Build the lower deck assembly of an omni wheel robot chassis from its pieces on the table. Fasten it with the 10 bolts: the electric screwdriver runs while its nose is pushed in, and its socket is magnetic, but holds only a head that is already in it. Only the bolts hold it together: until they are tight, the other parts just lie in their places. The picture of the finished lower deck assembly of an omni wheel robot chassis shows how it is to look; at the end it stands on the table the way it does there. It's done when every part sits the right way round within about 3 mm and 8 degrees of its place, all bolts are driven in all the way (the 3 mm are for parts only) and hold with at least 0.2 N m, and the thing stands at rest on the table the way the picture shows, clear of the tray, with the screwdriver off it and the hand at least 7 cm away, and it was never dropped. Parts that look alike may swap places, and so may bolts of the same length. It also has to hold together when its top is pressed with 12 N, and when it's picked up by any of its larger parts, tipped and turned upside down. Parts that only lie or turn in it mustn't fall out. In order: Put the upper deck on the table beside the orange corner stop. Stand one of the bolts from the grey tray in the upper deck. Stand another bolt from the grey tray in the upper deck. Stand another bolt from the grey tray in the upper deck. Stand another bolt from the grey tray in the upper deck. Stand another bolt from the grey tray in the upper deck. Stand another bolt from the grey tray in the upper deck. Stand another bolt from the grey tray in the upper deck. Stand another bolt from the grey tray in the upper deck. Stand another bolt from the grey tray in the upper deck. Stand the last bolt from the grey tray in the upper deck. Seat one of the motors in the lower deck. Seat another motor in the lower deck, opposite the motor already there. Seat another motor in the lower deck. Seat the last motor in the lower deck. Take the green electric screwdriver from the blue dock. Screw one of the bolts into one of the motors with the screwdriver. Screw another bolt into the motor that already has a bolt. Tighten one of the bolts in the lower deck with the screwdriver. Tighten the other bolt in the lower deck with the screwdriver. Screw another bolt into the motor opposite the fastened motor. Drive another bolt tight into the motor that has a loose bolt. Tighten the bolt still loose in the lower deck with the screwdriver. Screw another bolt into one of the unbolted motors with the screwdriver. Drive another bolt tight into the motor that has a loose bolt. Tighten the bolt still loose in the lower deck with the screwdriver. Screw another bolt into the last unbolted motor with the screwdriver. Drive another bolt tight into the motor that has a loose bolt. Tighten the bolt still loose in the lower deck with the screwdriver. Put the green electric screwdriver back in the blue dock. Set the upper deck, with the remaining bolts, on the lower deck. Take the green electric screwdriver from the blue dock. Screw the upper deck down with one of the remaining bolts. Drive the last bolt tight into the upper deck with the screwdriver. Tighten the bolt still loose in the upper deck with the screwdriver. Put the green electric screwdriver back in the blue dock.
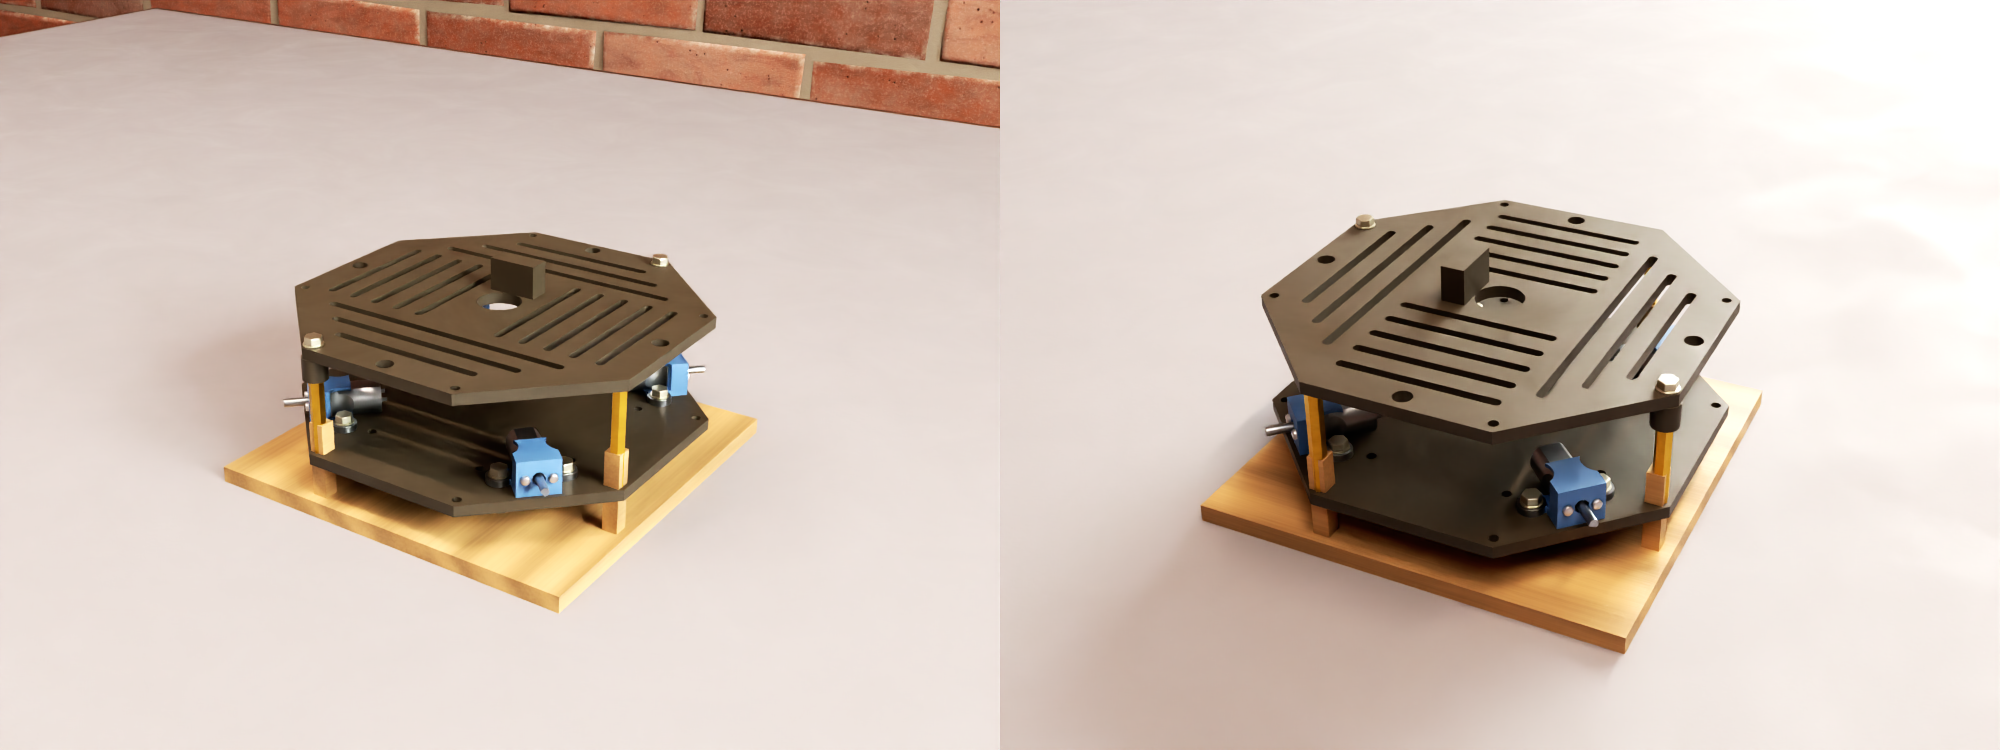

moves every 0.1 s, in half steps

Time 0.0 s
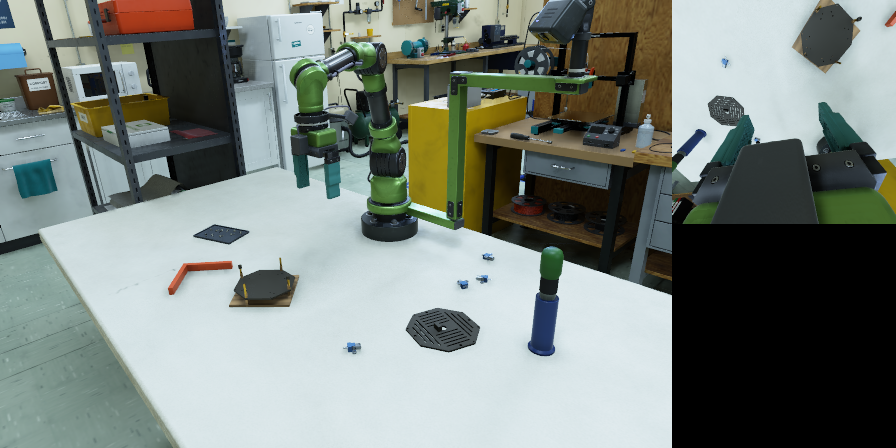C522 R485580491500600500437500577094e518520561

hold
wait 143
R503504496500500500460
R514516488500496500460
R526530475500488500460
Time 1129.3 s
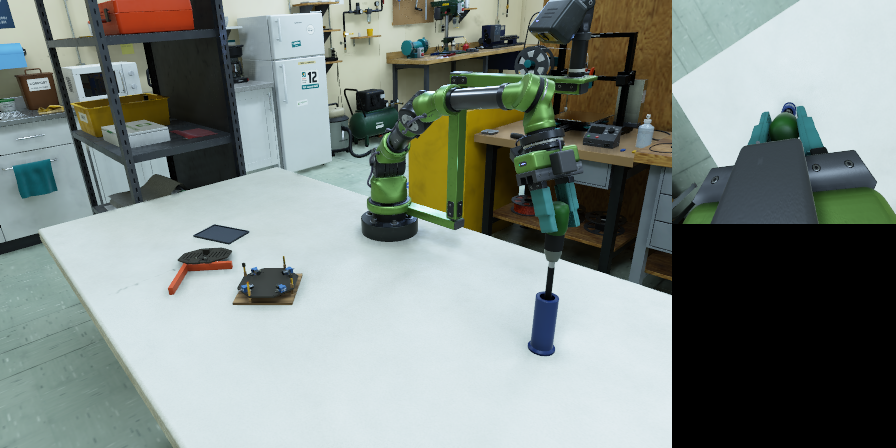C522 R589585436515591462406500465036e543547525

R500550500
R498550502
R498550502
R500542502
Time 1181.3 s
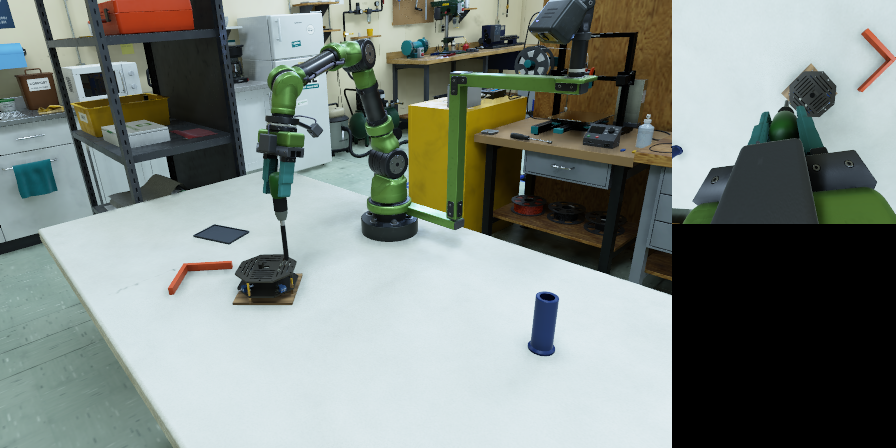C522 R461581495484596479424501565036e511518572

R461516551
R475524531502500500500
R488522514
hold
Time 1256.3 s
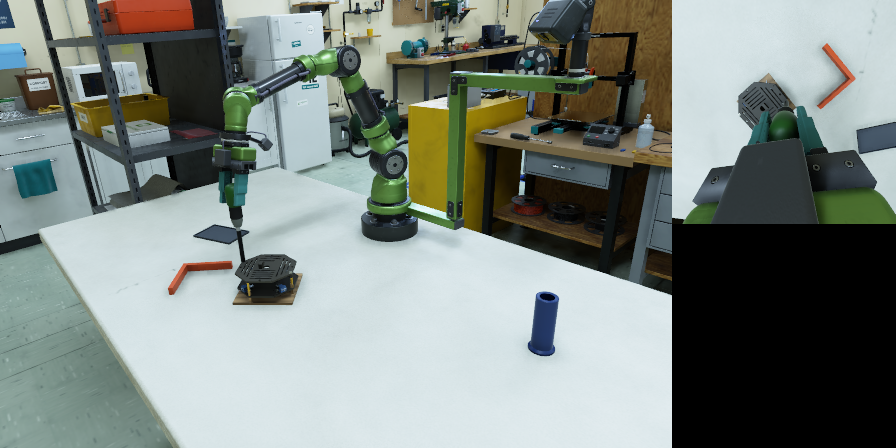C522 R433592515485596478417500556036e501521574

hold
hold
hold
hold
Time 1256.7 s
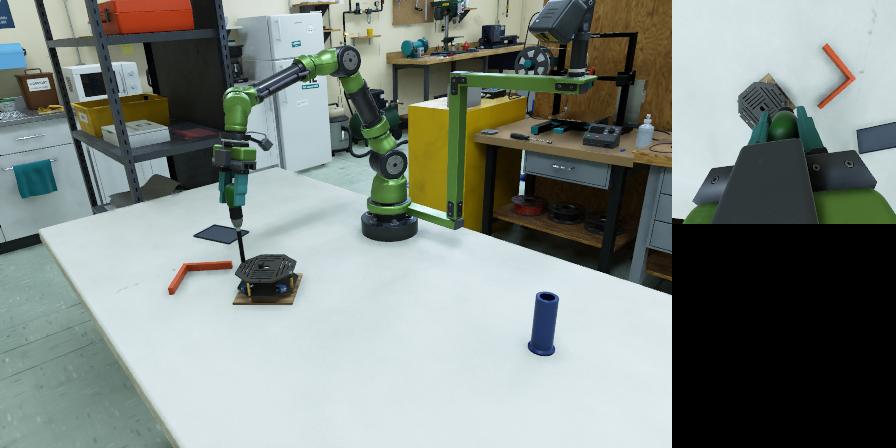C522 R433592515485596478417500556036e501521574

hold
hold
hold
hold
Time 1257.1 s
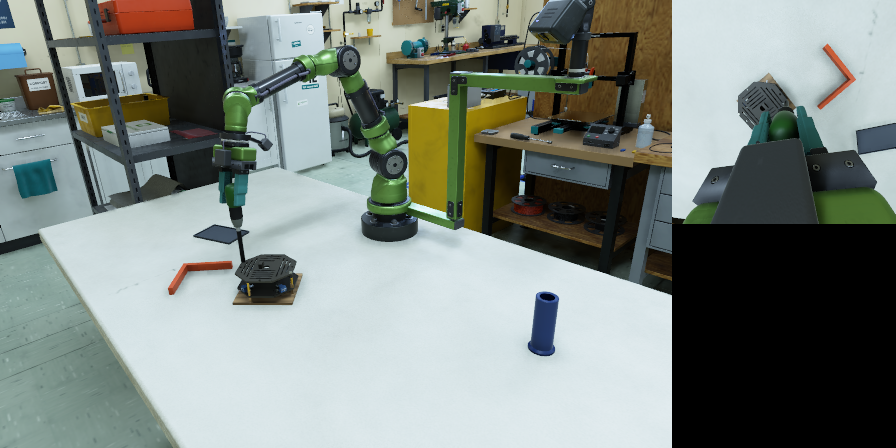C522 R433592515486596478417500556036e501521574

hold
hold
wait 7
R500504500
R500500500
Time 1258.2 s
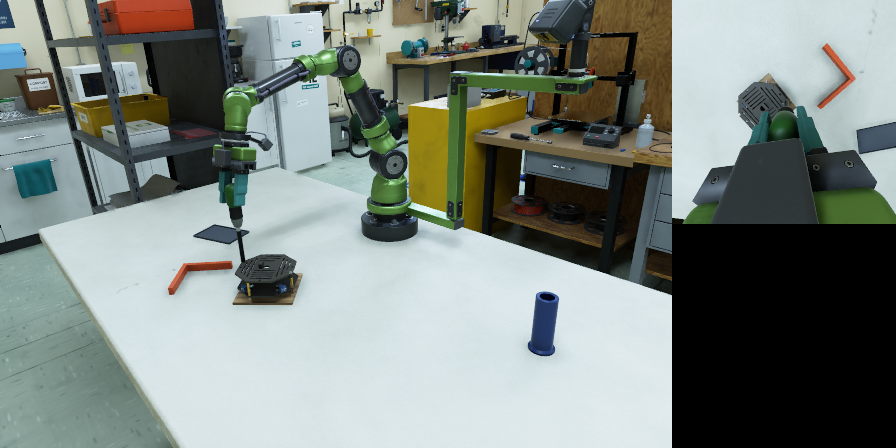C522 R433592515485596478417500556036e501521574

R502500500
hold
hold
R500502500
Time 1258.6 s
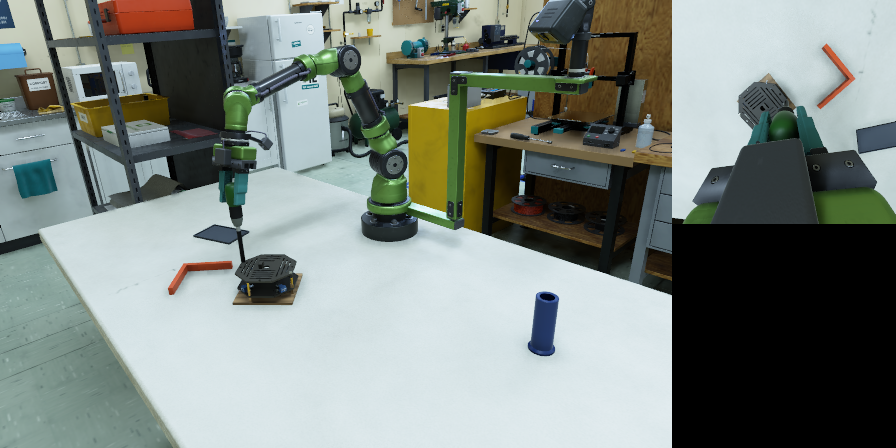C522 R433592515485596478417500556036e502521574

hold
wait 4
R502502498502500500500
R505502491508500503500
R511504481515500508500
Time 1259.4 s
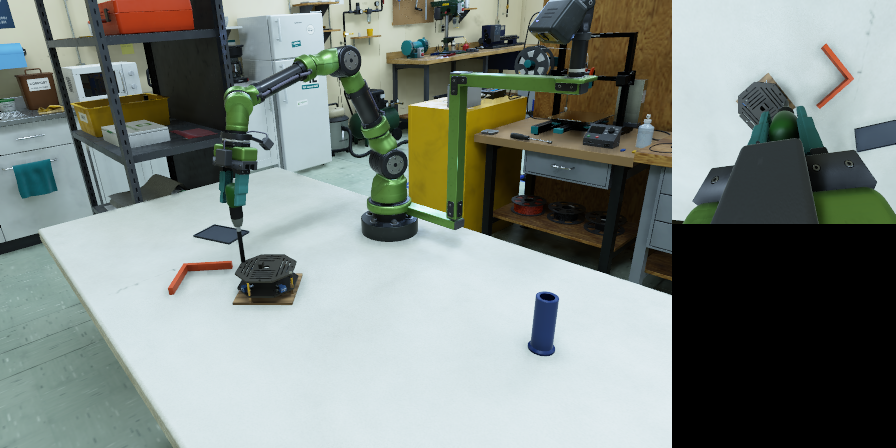C522 R434592513483597482417496556036e502521573

R516504472523500511500
R521506467526500514500
R521510463526500516500
R521512463526500516500
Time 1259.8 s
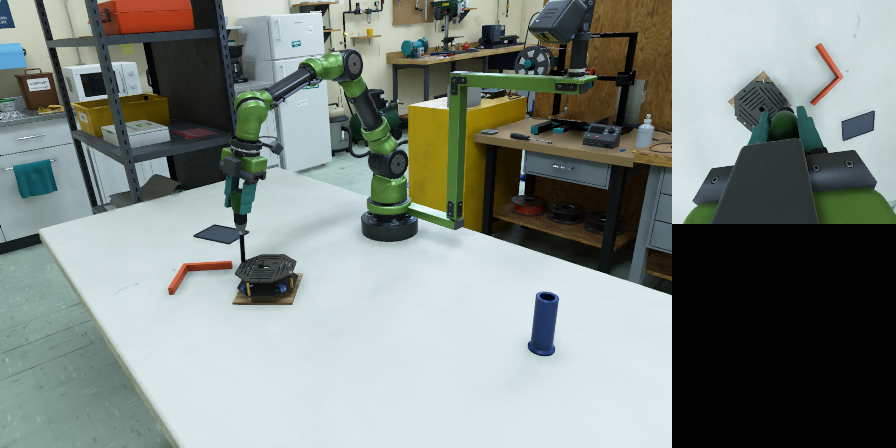C522 R438593506473596502419476553036e502523565

R521514465526500516500
R519514466522500515500
R511506477515500510500
R505496491
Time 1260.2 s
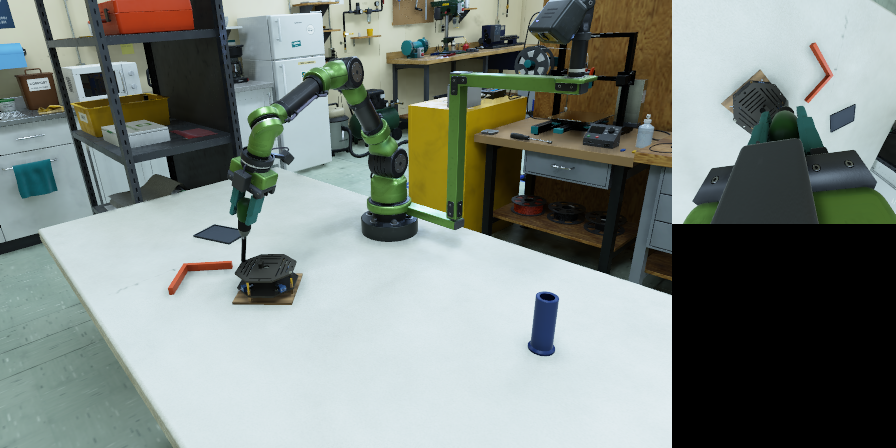C522 R441595500464592516422461548036e503527555

R497486504494500497500
R492482511491500495500
R493488509
hold
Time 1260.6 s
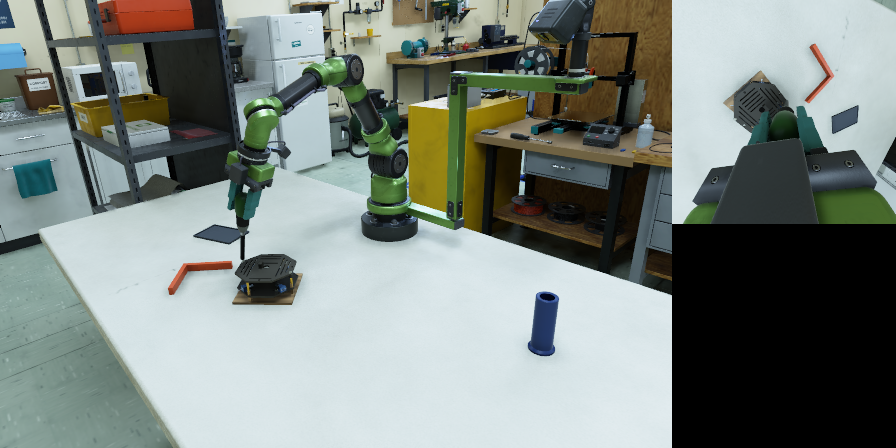C522 R440593502466593512421465550036e503525558

hold
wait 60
R502496498
R510484487
R520472473500498500500
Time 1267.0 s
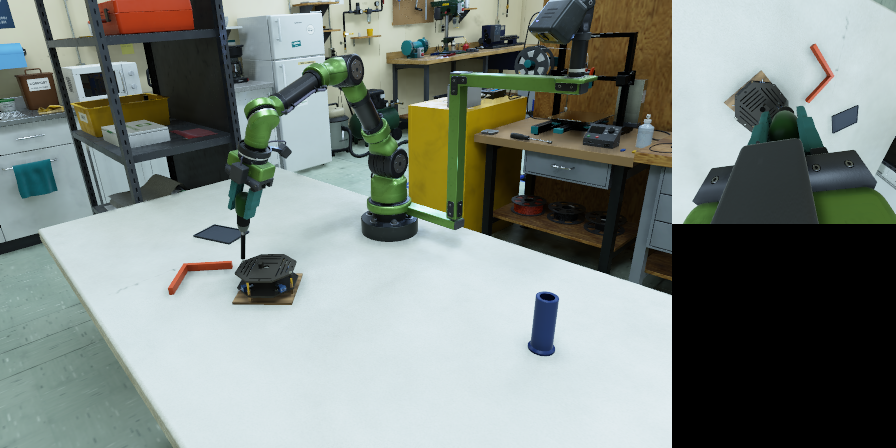C522 R441592501466593512421465550036e503526557

R536474446499492496500
R549482422497488492500
R555484411495484489500
R557484413495482489500
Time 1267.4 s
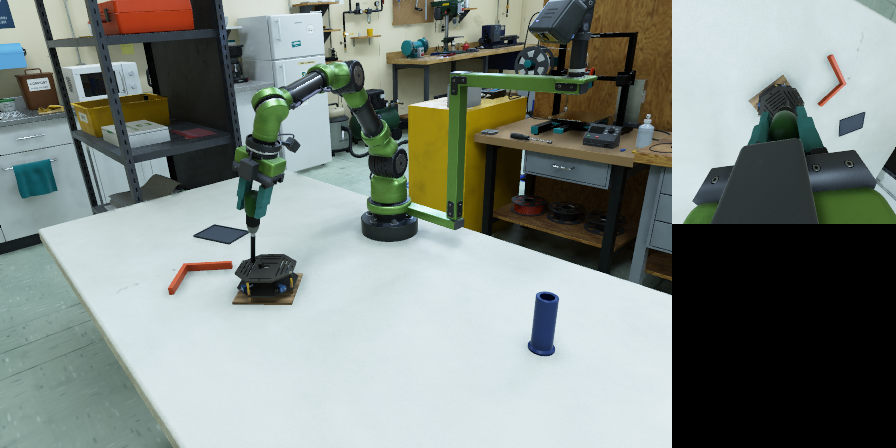C522 R450587486471595508415470544036e503529550

R560482418495482491500
R566482420495482491500
R571484427493480489500
R576486432493480489500
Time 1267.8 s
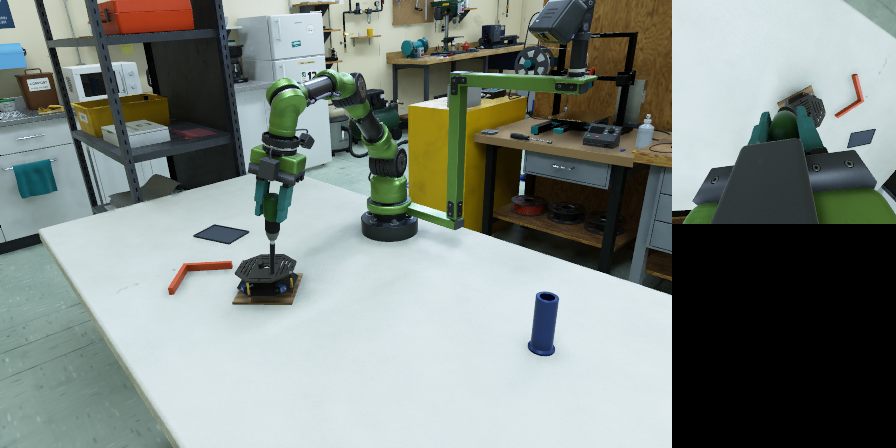C522 R464584468478597501408479532036e504536540

R584486437493482491500
R589486442493482491500
R588486446493480491500
R586488447493480493500
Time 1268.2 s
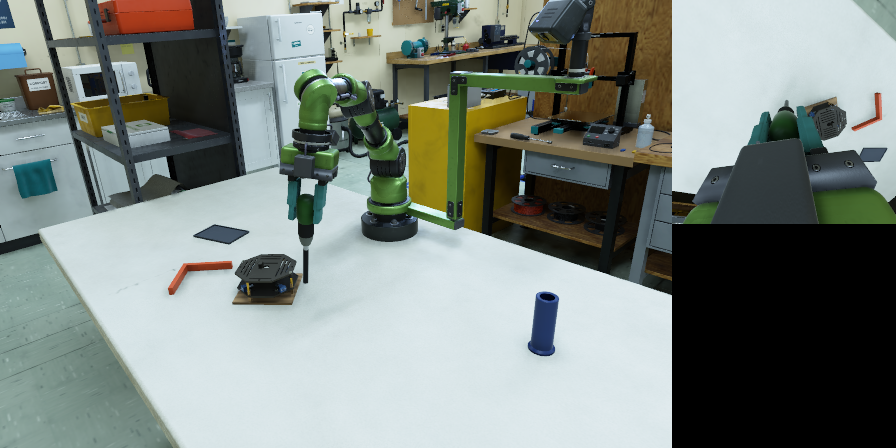C522 R482581455485599493403487519036e509540533

R590488452493482493500
R593488458493482491500
R596488463491480493500
R599492468491480493500
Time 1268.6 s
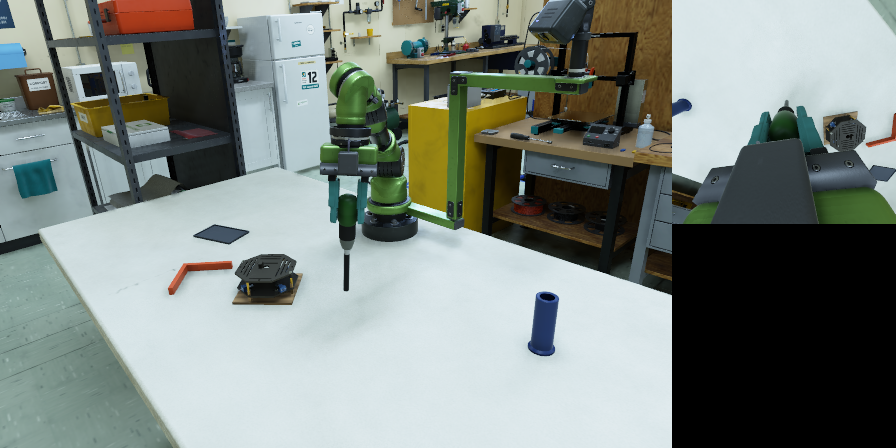C522 R502579445492599486400493506036e516544528

R600492476491482493500
R598492479491482493500
R599490484491482495500
R601488488491482495500
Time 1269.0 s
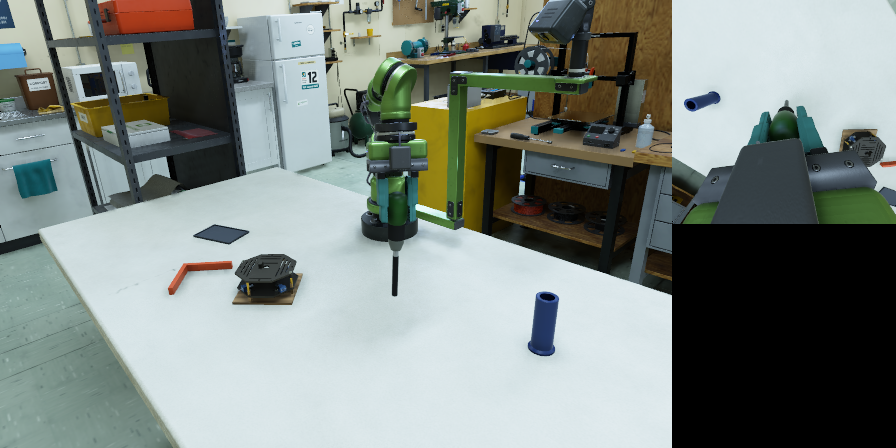C522 R524577440499598478400497492036e523543527

R604486494491482495500
R603486498489482494500
R602488504489482494500
R602488508491482495500
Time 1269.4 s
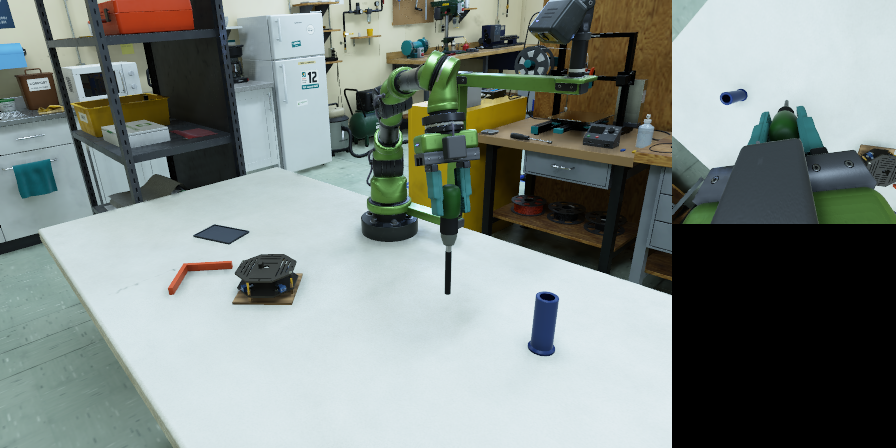C522 R546575439506596471402500479036e529539530

R599490512491482495500e516484516
R600492518488484496500
R600492518490486497500
R601494516492486497500
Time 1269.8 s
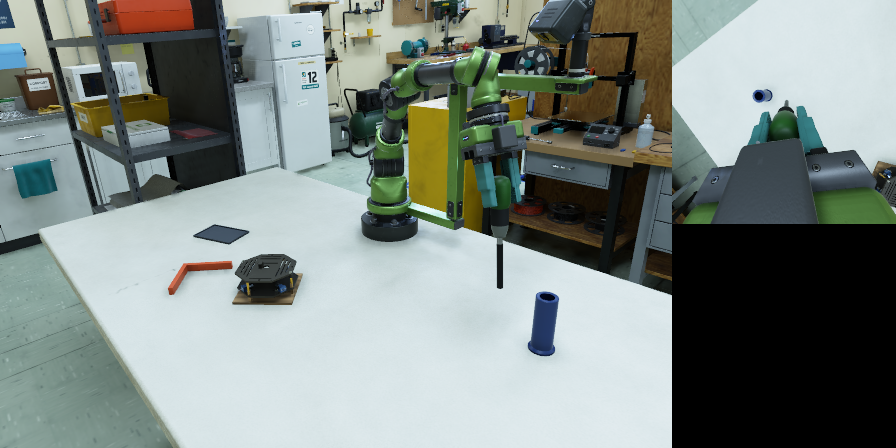C522 R568573442512593465405500468036e534536533

R590496509
R576500503
R552512501e518518484
R528522502
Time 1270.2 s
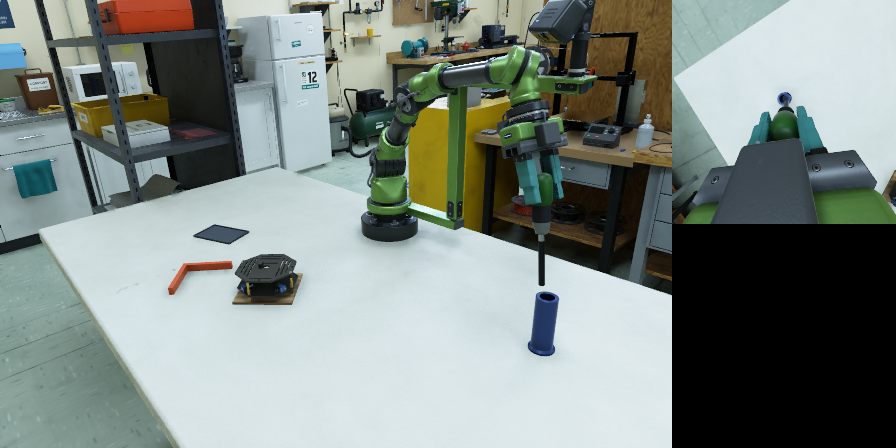C522 R584574443514592464407500464036e541539531

R510530497
R506532497
R501534496
R501532494
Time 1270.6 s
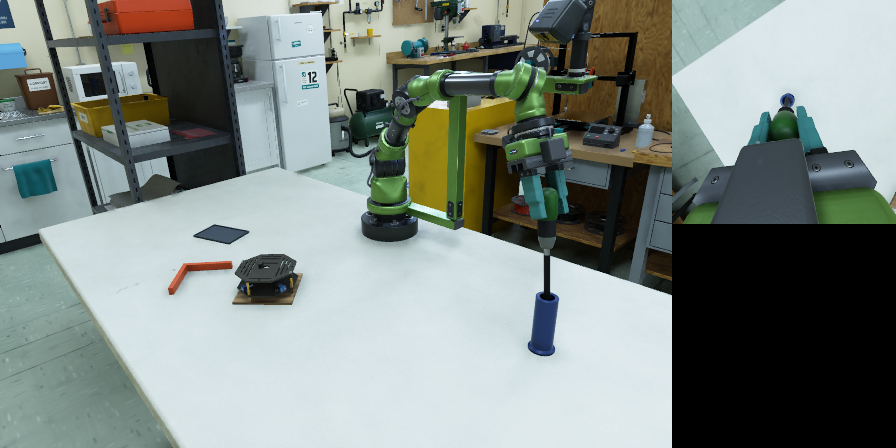C522 R586581443514592464407500464036e540540530

R501520492
R503504492
R503496490
R506496489498500500500
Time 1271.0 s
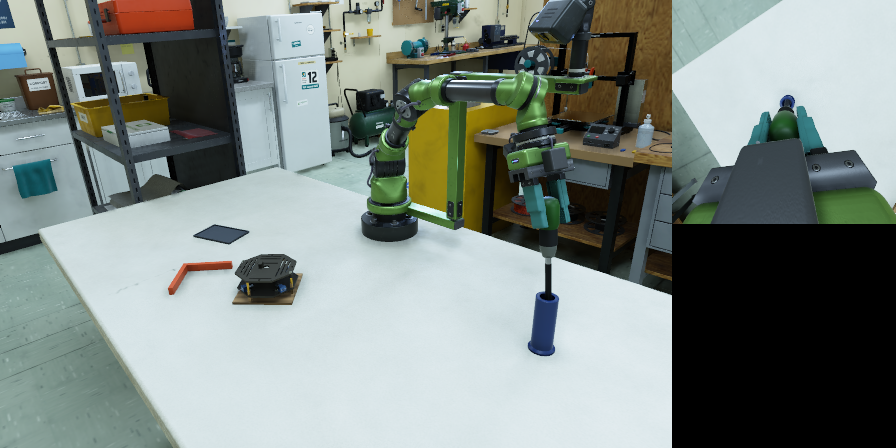C522 R587584441514592464407500464036e541542529

R506498489
R508498487
R506494485
R506494483e504518486
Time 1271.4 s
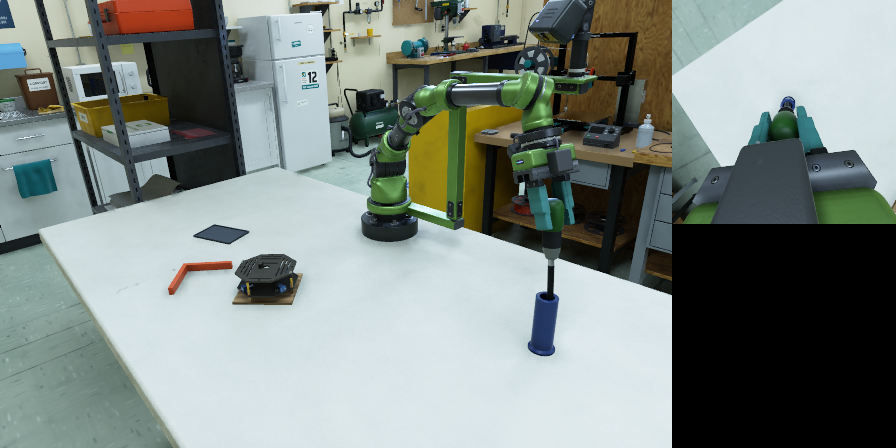C522 R588584439513593465407500464036e544545526

R505494480
R505494480
R507494481
R509494479
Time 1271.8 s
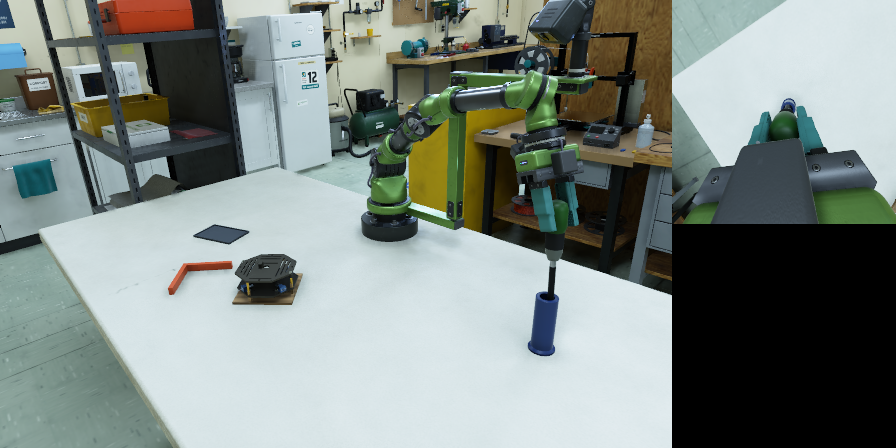C522 R588584437513593466407500464036e547550524

R511492477492498497500e516534484
R509494479
R504496484
R501496490496502497500
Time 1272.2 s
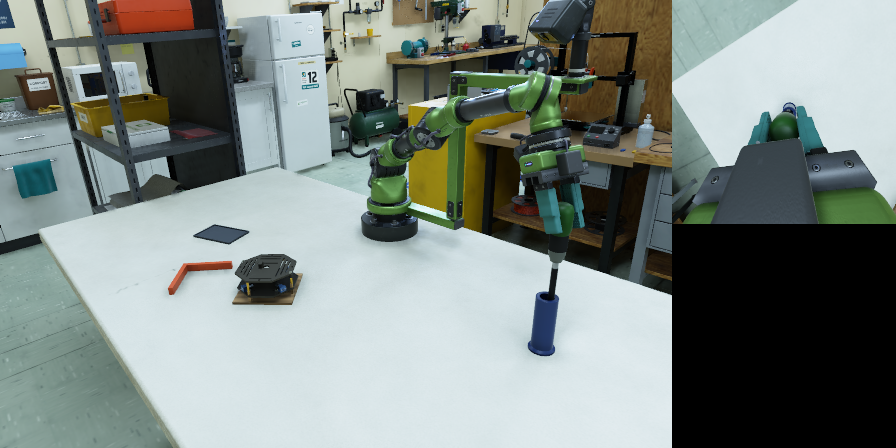C522 R589584434514593465407500463036e551556521

hold
R503496492
hold
R503494494
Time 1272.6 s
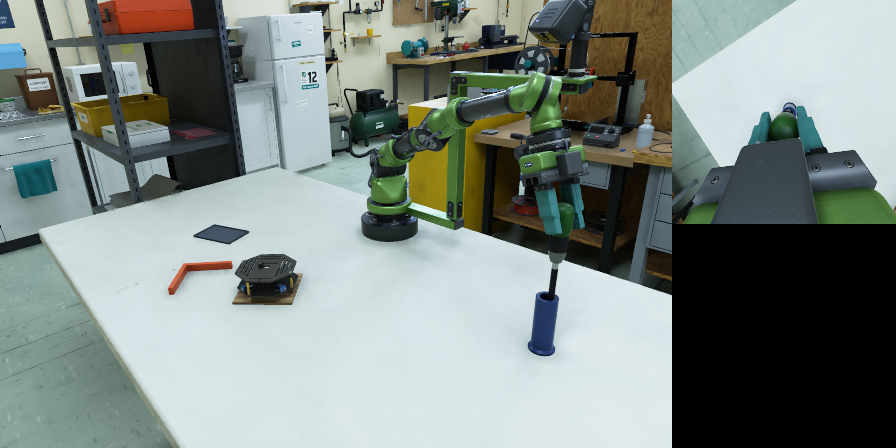C522 R589584434514593465407500464036e552557521

R500492500
R497492508e455468504
R494492511
R494498513
